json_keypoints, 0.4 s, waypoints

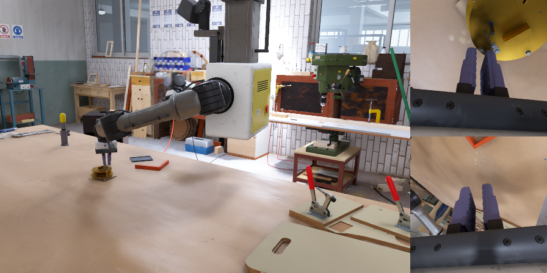R 489 -324 265, -7 59 -80, -34 -77 -54, 14. L 625 61 62, 0 0 -100, 72 69 0, 10. Base. Camera -440 1363 557, 39 -90 -22, -92 -40 1
{"right": {"points": [497.7, -395.1, 361.0, 494.7, -310.9, 274.0, 483.2, -336.6, 255.9]}, "left": {"points": [625.5, 60.8, 182.1, 636.3, 71.0, 62.1, 614.4, 50.2, 62.1]}, "base": [0.0, 0.0, 0.000]}

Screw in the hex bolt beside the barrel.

{"right": {"points": [498.0, -395.0, 361.6, 495.0, -310.7, 274.7, 483.5, -336.5, 256.6]}, "left": {"points": [629.7, 67.4, 182.0, 634.3, 81.5, 61.9, 625.2, 52.6, 62.0]}}
